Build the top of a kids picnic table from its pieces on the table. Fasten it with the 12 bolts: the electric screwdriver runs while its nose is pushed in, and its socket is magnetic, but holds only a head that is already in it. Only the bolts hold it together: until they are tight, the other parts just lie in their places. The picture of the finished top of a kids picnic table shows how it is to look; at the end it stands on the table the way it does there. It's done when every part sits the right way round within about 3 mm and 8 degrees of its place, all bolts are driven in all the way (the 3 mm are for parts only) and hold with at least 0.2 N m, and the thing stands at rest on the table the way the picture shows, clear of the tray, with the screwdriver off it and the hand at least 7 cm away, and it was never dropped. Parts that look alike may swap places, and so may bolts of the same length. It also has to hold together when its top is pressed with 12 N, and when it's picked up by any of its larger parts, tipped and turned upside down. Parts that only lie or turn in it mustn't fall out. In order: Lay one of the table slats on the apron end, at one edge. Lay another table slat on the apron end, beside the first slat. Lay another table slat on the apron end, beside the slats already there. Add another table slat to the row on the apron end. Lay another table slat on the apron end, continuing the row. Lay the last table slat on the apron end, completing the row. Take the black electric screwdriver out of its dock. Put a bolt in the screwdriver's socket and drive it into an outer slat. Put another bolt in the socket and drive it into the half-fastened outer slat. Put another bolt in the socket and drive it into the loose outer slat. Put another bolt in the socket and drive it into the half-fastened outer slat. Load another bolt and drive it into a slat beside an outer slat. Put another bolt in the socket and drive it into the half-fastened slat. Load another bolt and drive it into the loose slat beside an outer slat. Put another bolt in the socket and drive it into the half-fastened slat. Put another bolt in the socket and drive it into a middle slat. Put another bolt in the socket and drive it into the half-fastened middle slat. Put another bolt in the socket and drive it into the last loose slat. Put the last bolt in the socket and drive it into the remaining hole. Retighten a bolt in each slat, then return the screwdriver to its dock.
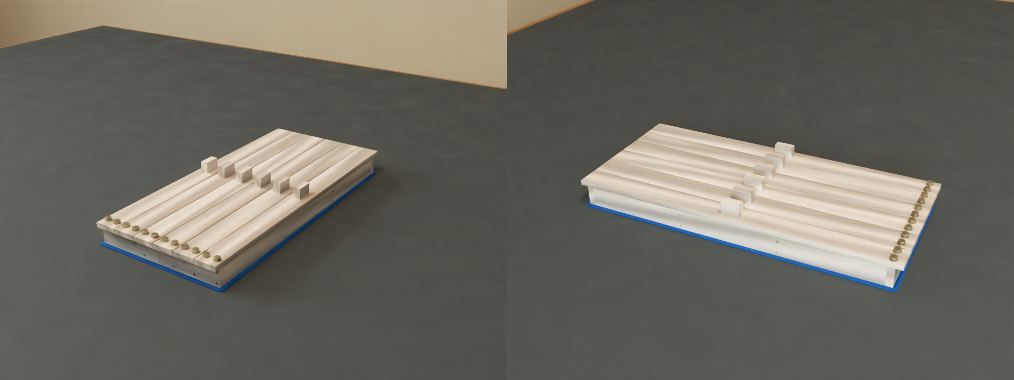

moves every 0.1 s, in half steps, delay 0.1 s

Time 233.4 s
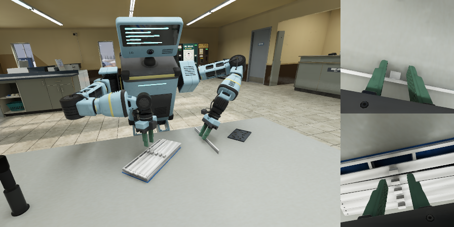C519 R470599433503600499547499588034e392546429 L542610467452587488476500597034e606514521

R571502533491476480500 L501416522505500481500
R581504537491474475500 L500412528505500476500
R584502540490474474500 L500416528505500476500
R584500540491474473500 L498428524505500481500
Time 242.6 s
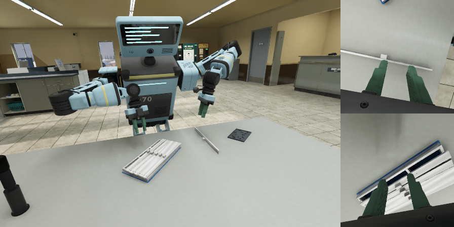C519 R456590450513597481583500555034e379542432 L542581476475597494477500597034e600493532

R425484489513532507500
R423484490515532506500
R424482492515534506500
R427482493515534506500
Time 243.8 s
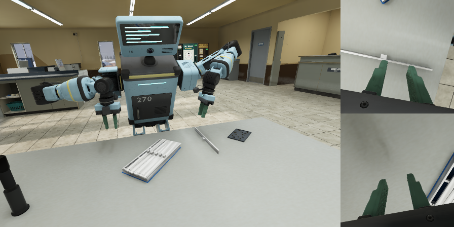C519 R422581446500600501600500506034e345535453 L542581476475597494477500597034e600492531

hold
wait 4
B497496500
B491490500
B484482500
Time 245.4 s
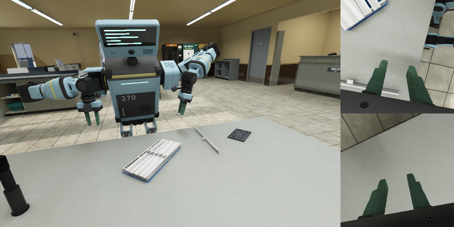C519 R392581462500600501600500506034e317535468 L511581491475597494477500597034e572492546

B489488500
B495495500
hold
hold
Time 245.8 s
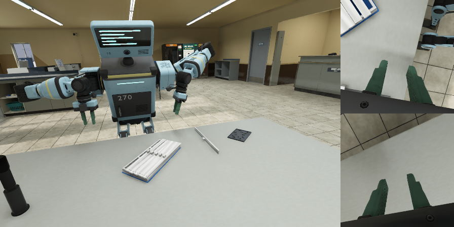C519 R386581465500600501600500506034e310535471 L506581494475597494477500597034e564492550

hold
hold
hold
hold
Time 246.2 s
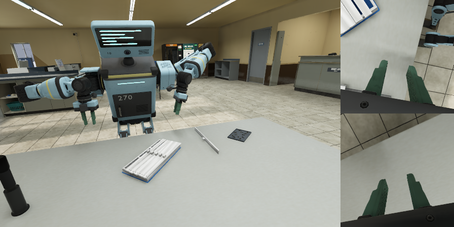C519 R386581464500600501600500506034e310535471 L506581494475597494477500597034e565492550

hold
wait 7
L502500499500498500500
L507498496500494500500
L515496494500488500500
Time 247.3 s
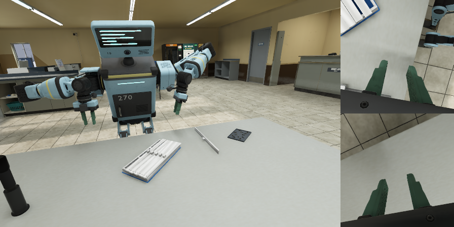C519 R386581464500600501600500506034e310535471 L506581494475597493475500597034e564492550

L524496489503480501500
L533494486504470503500
L542492485504462503500
L550490483505456504500
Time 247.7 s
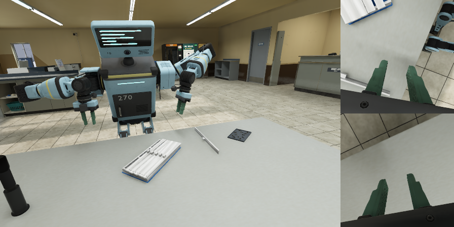C519 R386581464500600501600500506034e310535471 L512580491475596491459498591034e565493553

L557490484506450506500
L562492484507444508500
L567492485506438510500
L572494489508434514500e511532544
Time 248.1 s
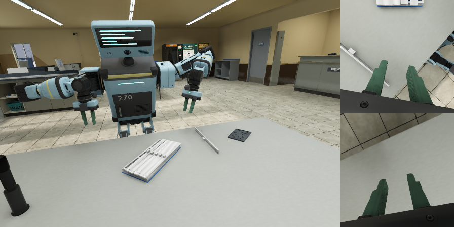C519 R386581464500600501600500506034e310535471 L525578488474595485427491568034e567497561

L572496494512432516500e513538543
L572502494514430520500e513542539
L569506496514428524500e511546535
L565512498516428528500e511550533
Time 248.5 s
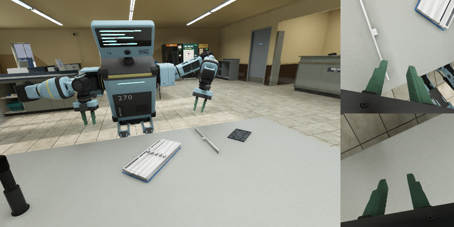C519 R386581464500600501600500506034e310535471 L541578486470593479406475521034e570505570

L560516501519428530500e509554525
L551522501522432531500e510556517
L543528499523434533500e510560510
L534530495524438535500e508558502
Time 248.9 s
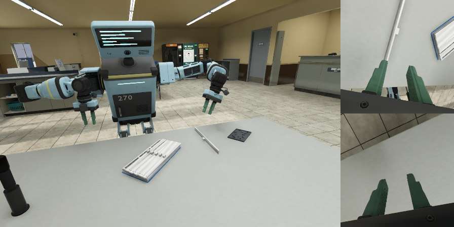C519 R386581464500600501600500506034e310535471 L553581486461588474417454467034e572516576

L526536492528442537500
L519534489530446536500e507558484
Re500494500 L512530484530450533500
L504532482532456532500
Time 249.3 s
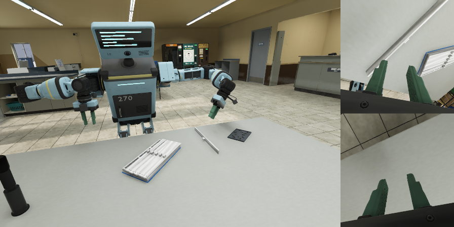C519 R386582464500600501600500506034e310536471 L558589484449582472455448428034e574529575

L500530479533460530500e505542468
Re500502500 L496530477534464527500
L496522472533466525500e502528460
L492526477533470523500
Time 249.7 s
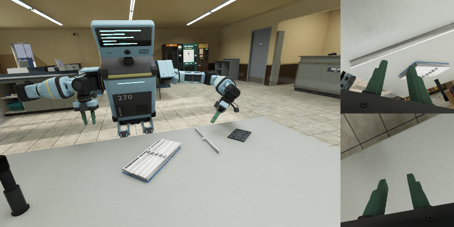C519 R386582464500600501600500506034e310534471 L558595480439576476490462408034e575539569

L495512475529474518500e499510462
Re500502500 L491516480528478517500
L493508479525482511500e499508466
L492508482524484510500
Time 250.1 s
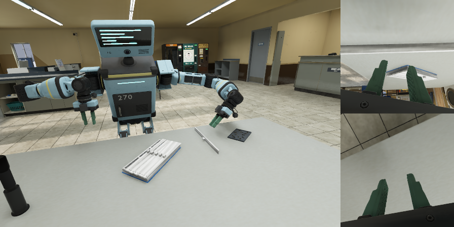C519 R386582464500600501600500506034e310534471 L557598475433572480511483402034e575543560

L496500481518486508500
L496506489515490506500e499500478
L499502489511492503500
L498500492508494502500
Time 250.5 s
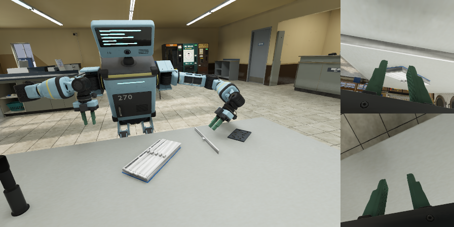C519 R386581464500600501600500506034e310535471 L556599471431571483521497402034e574544554

hold
L500500500
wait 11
L500504500
L500512500
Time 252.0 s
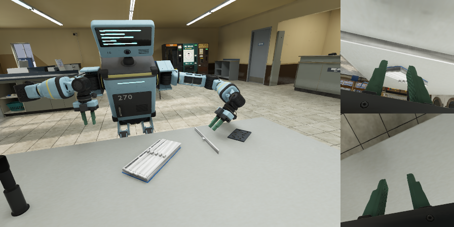C519 R386581464500600501600500506034e310534471 L556599471431571484523499403034e574544553

L500524500
L502534499
L502536499
L500528500
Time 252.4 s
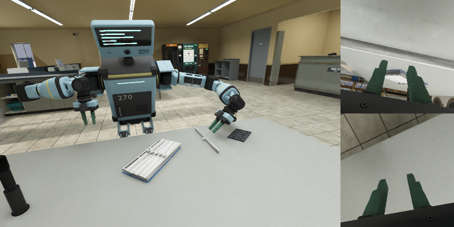C519 R386581464500600501600500506034e310534471 L556604471431570484523499403034e574546552

L500516500
L500506500
hold
hold
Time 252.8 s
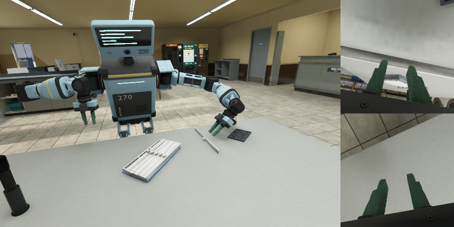C519 R386581464500600501600500506034e310534471 L556608471431570484523499403034e574547551

hold
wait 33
L498500501502508499500
L497498502502516499500
L492496502500524500500
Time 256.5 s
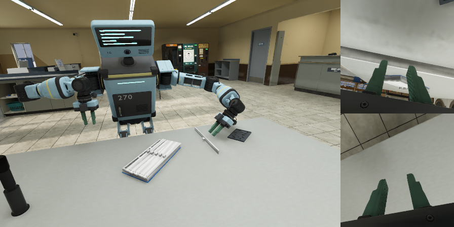C519 R386581464500600501600500506034e310534471 L555608471431571487519500402034e573548550

L490496503499530498500
L489496504501534497500
L490496503501536497500
L490498503501538497500e492500457
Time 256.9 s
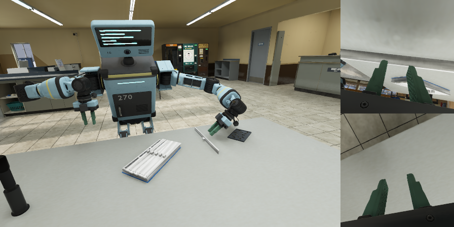C519 R386581464500600501600500506034e310534471 L553607472430572503496500400034e572549544

L490498503501538497500
L490496503499536498500
L491494505499536498500
L491496505500538496500
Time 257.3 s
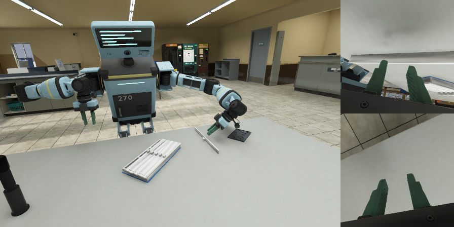C519 R386581464500600501600500506034e310535471 L551606472435573521469500405034e570550535

L492496502498538497500
L492496502499538498500
L493496504499536498500
L492498502499536498500
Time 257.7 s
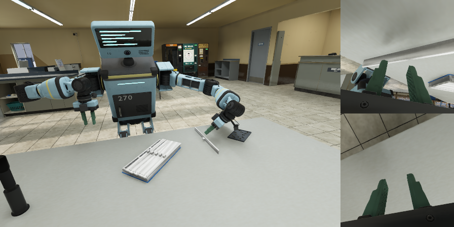C519 R386581464500600501600500506034e310535471 L550605473445574538443500418034e567550528

L494496501499538498500
L494496501499538498500e488484470
L494496501498536497500e490472474
L496496500496536497500e490468474
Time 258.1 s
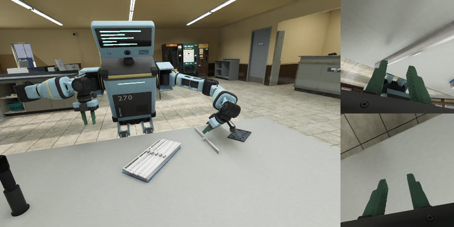C519 R386581464500600501600500506034e310535471 L548604474458576551423500437034e565548522

L496498500497538499500e490470474
L494496501499538498500e491470475
L493496499499538498500
L496494497497536499500e491472480
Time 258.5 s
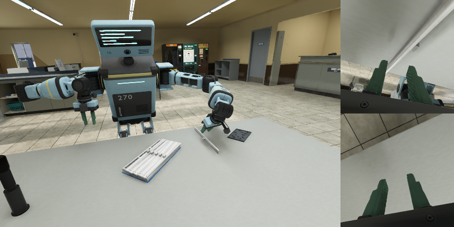C519 R386581464500600501600500506034e310535471 L547604474475577559408500461034e563542516

L496498497497536499500
L496496497497536499500e490470483
L495496498497538499500
L495494498497536499500
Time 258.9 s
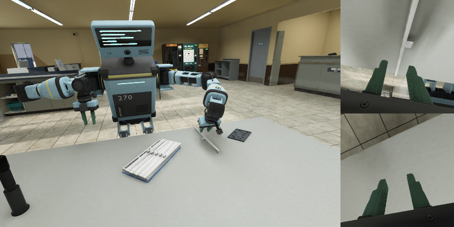C519 R386581464500600501600500506034e310535471 L546603473493578562401500488034e560536512

L495496498498536501500
L495496496498536501500
L495496496497536499500e492484491
L495496496497538499500e491470489
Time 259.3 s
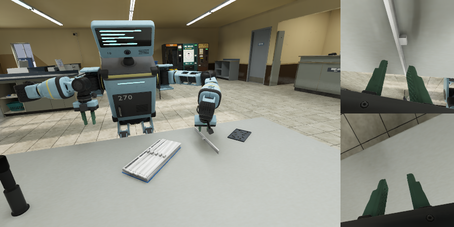C519 R386581464500600501600500506034e310535471 L545602473509579560401500516034e559534510

L494496494498538501500
L493498495498536501500
L494494494497536502500e496484497
Re500502500 L495496496498536501500
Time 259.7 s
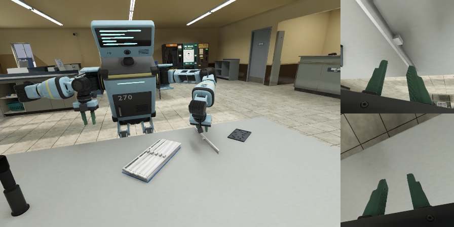C519 R386581464500600501600500506034e310535471 L544601471525581554410500543034e558529508

L494496494498538501500
L493498495498538501500e500490500
L492492491497536502500
L492496493499536503500
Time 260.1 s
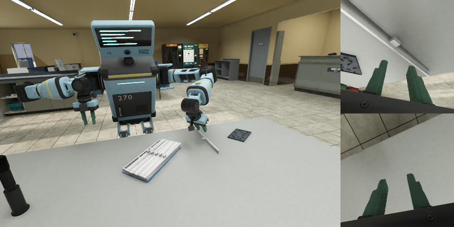C519 R386581464500600501600500506034e310535471 L542600470539582543425500567034e558527508

L492498493499536503500
L493498492498536501500
L493496492498536501500
L492498493499538503500
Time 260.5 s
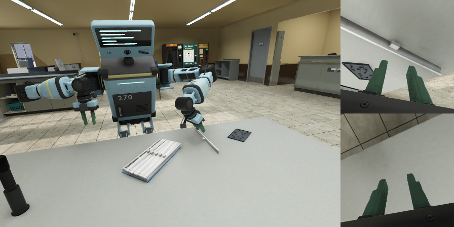C519 R386581464500600501600500506034e310535471 L541600469548583530446500584034e558525509

L492504493499538503500
L492520493499534503500
L492534493499528503500
L495538496499518503500
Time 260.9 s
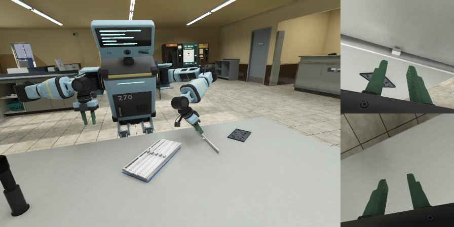C519 R386581464500600501600500506034e310535471 L539602467552584516471500596034e558525510

L497528499
L498516501500502500500
hold
hold
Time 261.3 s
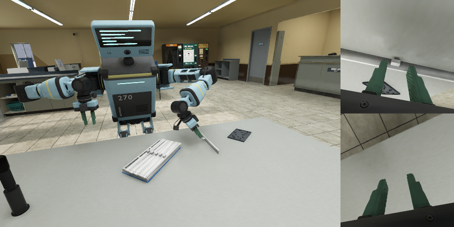C519 R386581464500600501600500506034e310535471 L538607467553584513476500597034e558528509

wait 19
L504504500
L510512501
L515520503
L520524503
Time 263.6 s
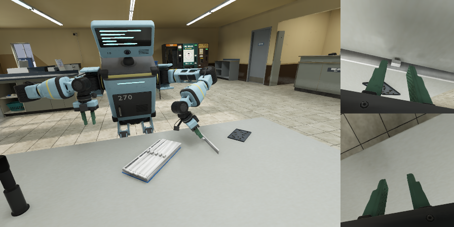C519 R386581464500600501600500506034e310535471 L539608467553584513476500597034e559528510

L518524504
L513518502
L509512500
L507510501
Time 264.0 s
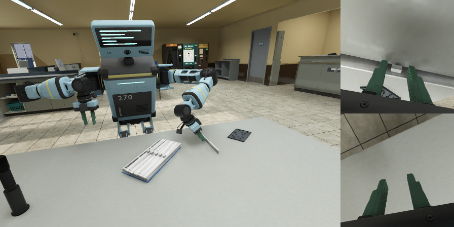C519 R386581464500600501600500506034e310535471 L543613467553584513476500597034e560531511

L504508503
hold
L500500500
L500500500500500500466
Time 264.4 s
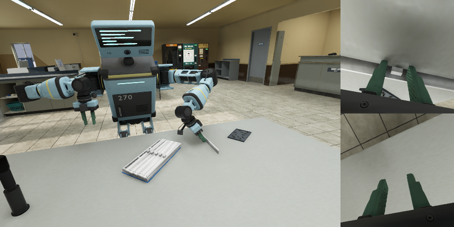C519 R386581464500600501600500506034e310535471 L544615468553584513476500597034e560531511

hold
hold
hold
hold
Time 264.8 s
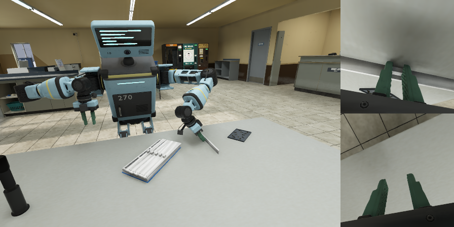C519 R386581464500600501600500506034e310535471 L544615468553584513476500597017e560531511

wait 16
L500494500
L499482498
L493466495499502503500
L482448492499506510500
L467444486496508518500
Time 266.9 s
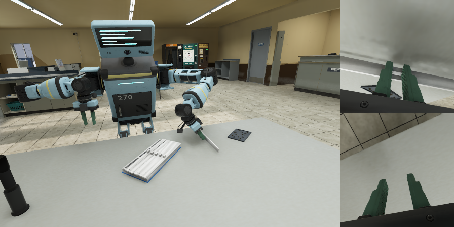C519 R386581464500600501600500506034e310535471 L543611467552585512477500597017e560529512

L453460478494512526500
L441480473494516531500
L438492471495516532500
L438498471496516534500
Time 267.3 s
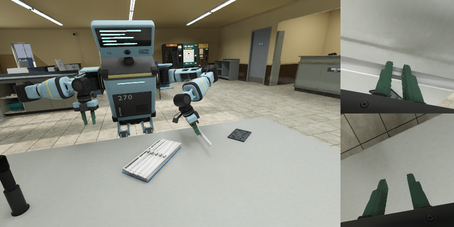C519 R386581464500600501600500506034e310535471 L534602463537593505486500599017e562526514

L436498472497516536500e497502495
L437498474498516533500
L439496473500516532500
L439496473501516534500
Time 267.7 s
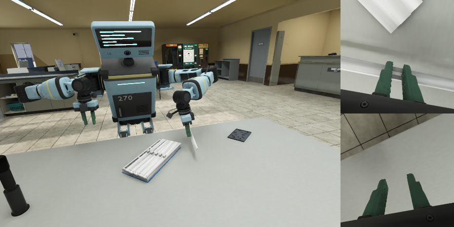C519 R386582464500600501600500506034e310536471 L520602457513599500498500600017e561527513

L439498477501516534500
L438496475502516536500
L438494475504516535500
L437494478505516534500
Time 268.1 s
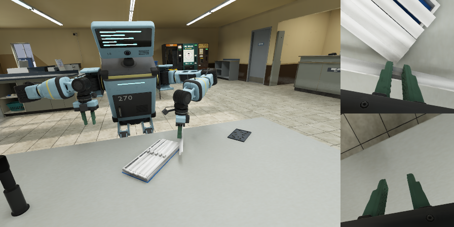C519 R386581464500600501600500506034e310536471 L506601451487599501510500600017e559531510

L438494480504516532500e480518477
L437494478505516534500
L439492477507516533500
L438496480509516532500
